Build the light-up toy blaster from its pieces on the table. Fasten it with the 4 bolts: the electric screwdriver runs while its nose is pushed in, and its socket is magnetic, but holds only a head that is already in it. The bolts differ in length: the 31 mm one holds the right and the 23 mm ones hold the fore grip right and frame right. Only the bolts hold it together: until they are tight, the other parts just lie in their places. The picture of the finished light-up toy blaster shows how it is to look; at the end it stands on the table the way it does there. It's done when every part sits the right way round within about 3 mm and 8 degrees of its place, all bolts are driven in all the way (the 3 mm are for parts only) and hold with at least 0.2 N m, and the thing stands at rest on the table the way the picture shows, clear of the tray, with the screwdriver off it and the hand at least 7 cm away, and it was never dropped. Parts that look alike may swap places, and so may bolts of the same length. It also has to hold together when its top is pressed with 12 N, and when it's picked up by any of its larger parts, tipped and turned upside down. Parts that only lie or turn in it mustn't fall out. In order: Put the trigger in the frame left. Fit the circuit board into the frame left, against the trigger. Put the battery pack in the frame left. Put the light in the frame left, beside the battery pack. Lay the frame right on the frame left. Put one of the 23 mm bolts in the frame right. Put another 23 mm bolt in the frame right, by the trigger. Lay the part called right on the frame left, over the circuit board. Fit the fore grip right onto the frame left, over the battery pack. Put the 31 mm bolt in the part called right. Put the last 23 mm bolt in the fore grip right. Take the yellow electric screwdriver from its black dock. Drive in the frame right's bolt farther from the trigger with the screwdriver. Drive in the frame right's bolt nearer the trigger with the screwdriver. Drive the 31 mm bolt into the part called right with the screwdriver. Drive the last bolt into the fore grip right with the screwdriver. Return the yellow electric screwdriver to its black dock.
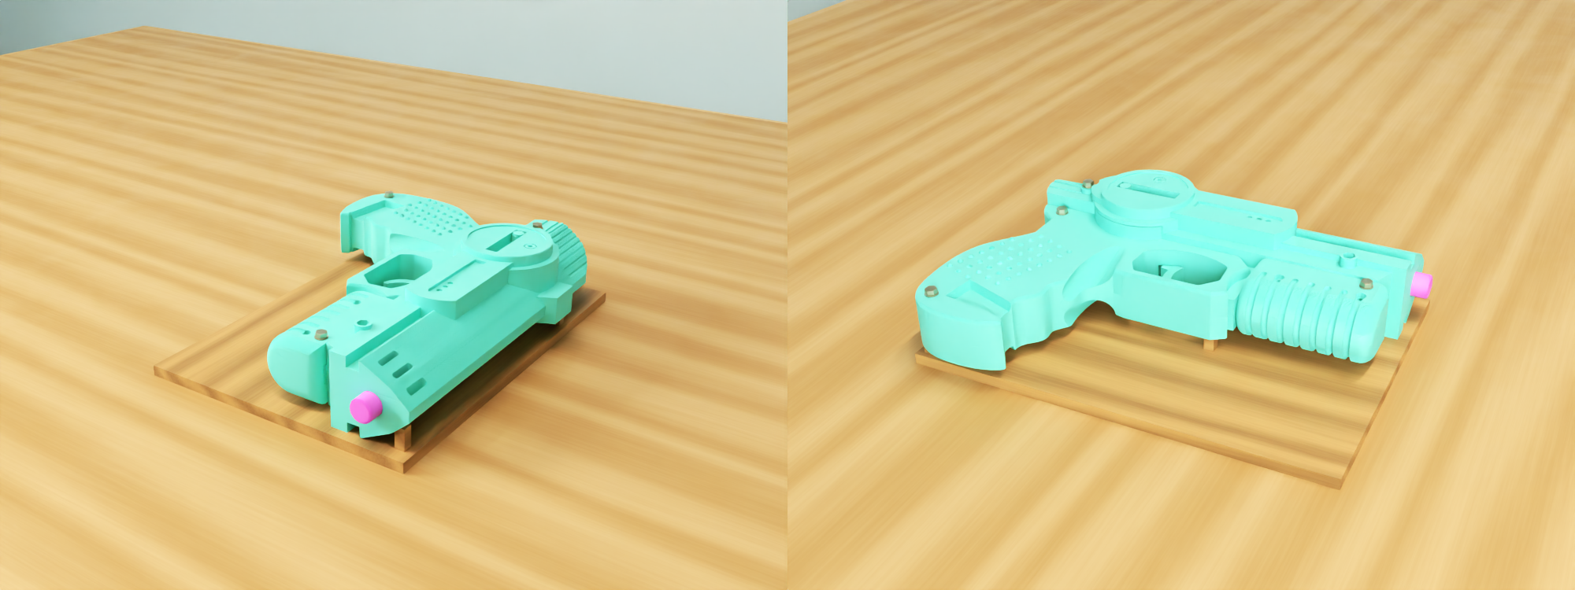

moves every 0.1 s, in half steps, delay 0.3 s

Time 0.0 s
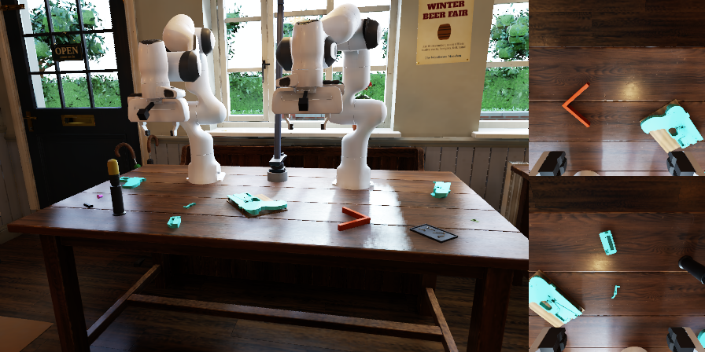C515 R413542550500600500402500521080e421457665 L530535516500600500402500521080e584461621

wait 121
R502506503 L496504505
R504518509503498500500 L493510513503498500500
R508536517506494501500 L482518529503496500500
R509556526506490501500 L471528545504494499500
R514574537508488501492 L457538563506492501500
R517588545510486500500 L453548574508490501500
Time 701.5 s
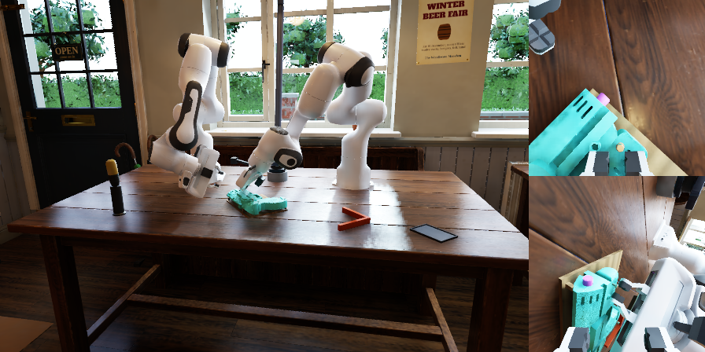C515 R454596605583548529535415539043e440469645 L476606607449583522538498593012e572487591

hold
hold
hold
hold
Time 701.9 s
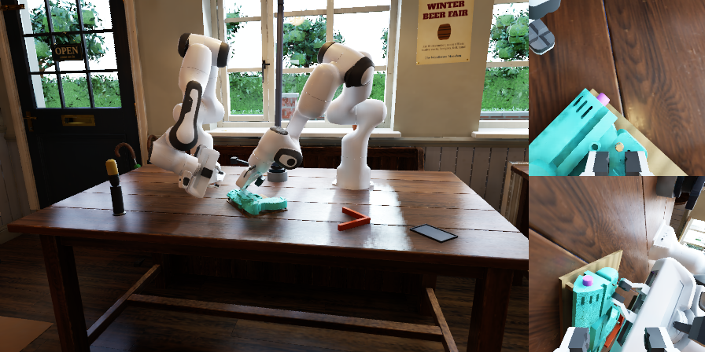C515 R454596605583548529535415539043e440469645 L476606607449583522538498593012e572487591

hold
hold
hold
hold
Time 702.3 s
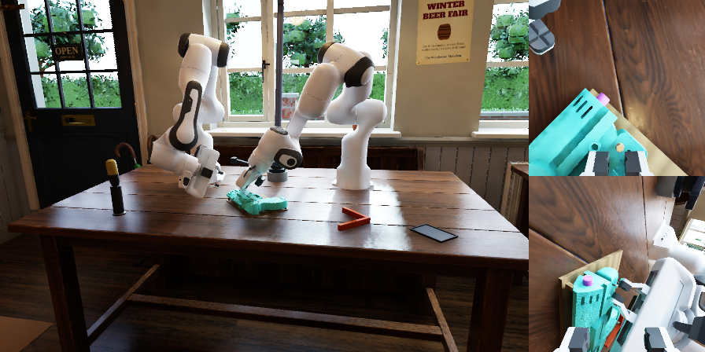C515 R454596605583548529535415539043e440469645 L476606607449583522538498593012e572487591

hold
hold
hold
hold
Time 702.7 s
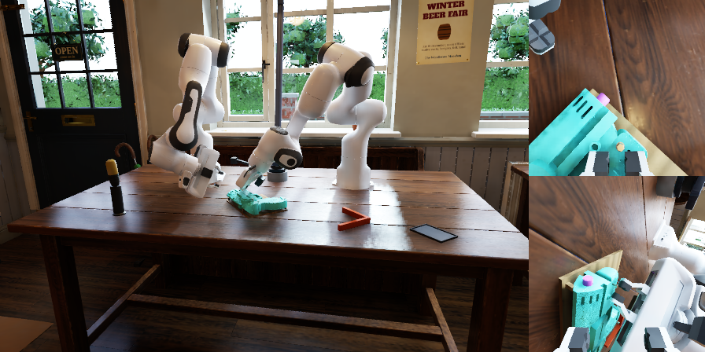C515 R454596605583548529535415539043e440469645 L476606607449583522538498593012e572487591

hold
hold
hold
hold
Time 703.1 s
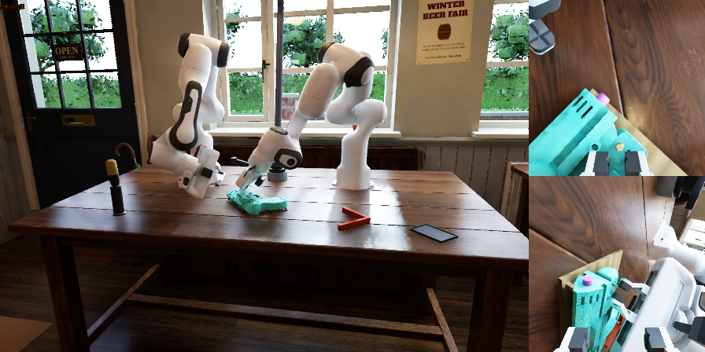C515 R454596605583548529535415539043e440469645 L476606607449583522538498593012e572487591

hold
hold
hold
hold
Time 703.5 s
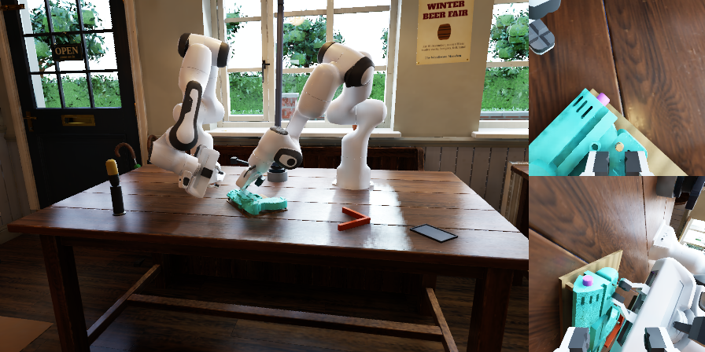C515 R454596605583548529535415539043e440469645 L476606607449583522538498593012e572487591

hold
hold
hold
hold
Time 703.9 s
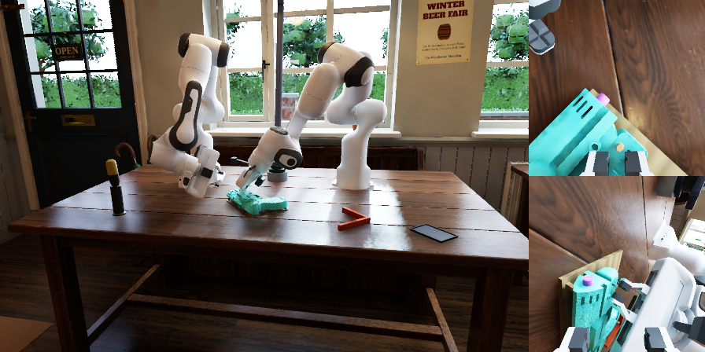C515 R454596605583548529535415539043e440469645 L476606607449583522538498593012e572487591

hold
hold
hold
hold
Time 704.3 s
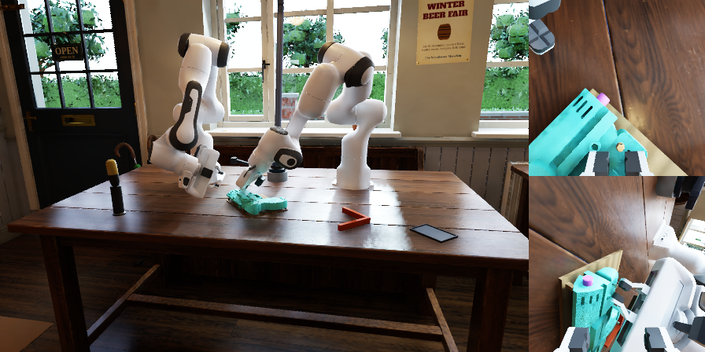C515 R454596605583548529535415539043e440469645 L476606607449583522538498593012e572487591

hold
hold
hold
hold
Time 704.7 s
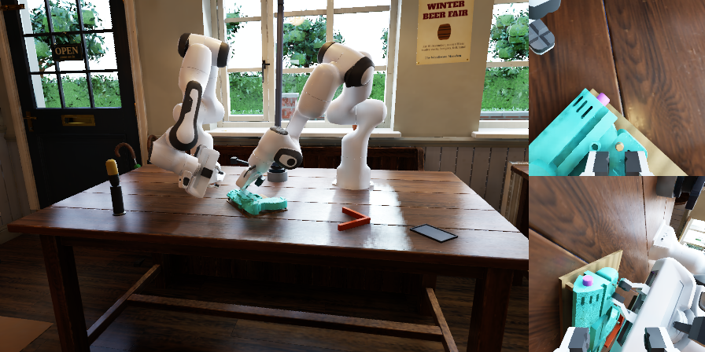C515 R454596605583548529535415539043e440469645 L476606607449583522538498593012e572487591

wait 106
R493498498498498501500 L500498500
R484494495492496503500 L503496500
R469488489485492507500 L504488499
R449480483479488511500 L505478496
R431472475471484515500 L508466494
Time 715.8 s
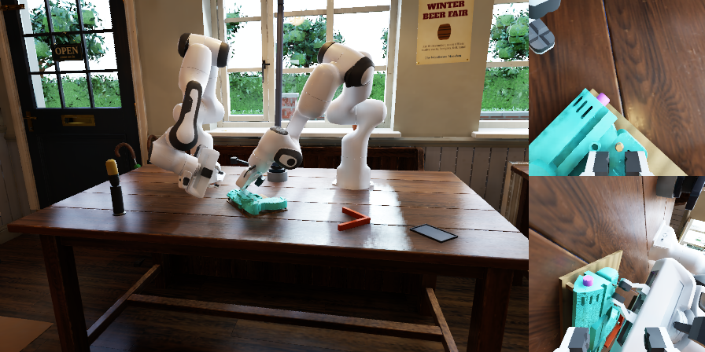C515 R453596605582549530536416540043e439468646 L476606607449583522538498593012e573487591

R415464472465478517500 L511460494
R405462472462474519500 L509462496
R400462471463474521500 L505472496
R400464468464472522505 L504484499
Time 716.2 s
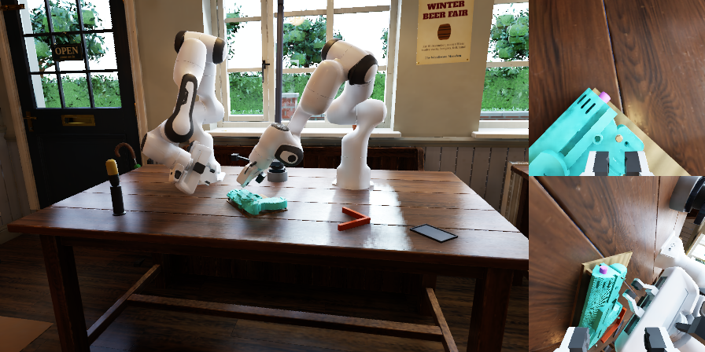C515 R444592602576558528537425555043e434464651 L477602607449583522537499593012e577484591

R399462464465470524500 L503494500
R399462464468468524512 L500498500
R399462467471466525500
R399464467472466526505
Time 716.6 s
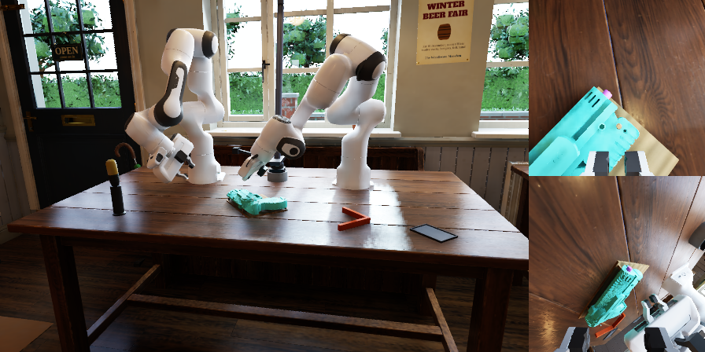C515 R423584596562575522533448579044e424459660 L479596606449583522537499593012e583482592

R398462465472464526500
R396462466475464527500
R396460469478464527500
R397460471479462529500
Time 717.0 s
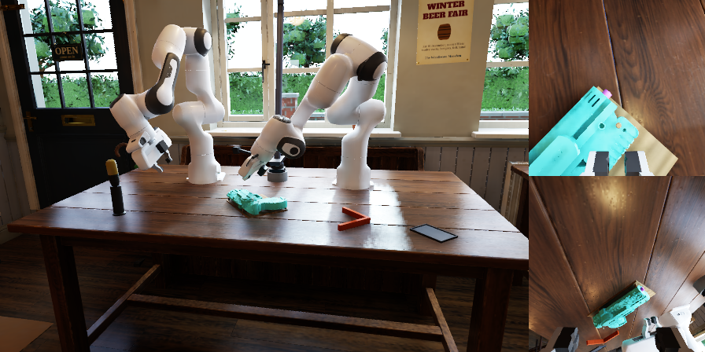C515 R402576588544588517519473594061e417457667 L479595606449583522538499593012e584482591

R400460471479462529500
R410464471483464528504
R419468474487470525500
R437474477490476520500
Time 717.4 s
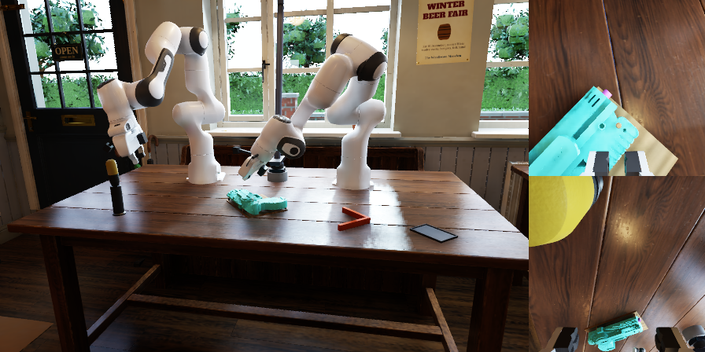C515 R380568582523597509495491600061e414457669 L479595606449583522538498593012e584482591

R453482485494484515497
R474490489497490510500
R489496496
hold
